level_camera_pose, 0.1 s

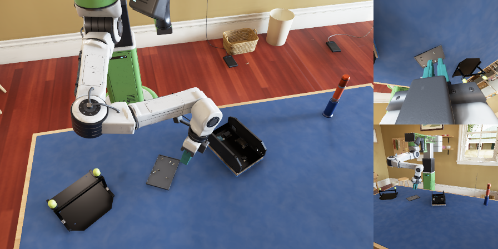R -3 892 617, -29 95 -8, -42 -21 -88, 13. Base. Camera 1819, 0 75 66, 100 0 0
R499723404471595492458479412013 B500500500

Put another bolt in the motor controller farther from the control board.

R492729404454588488477475406010
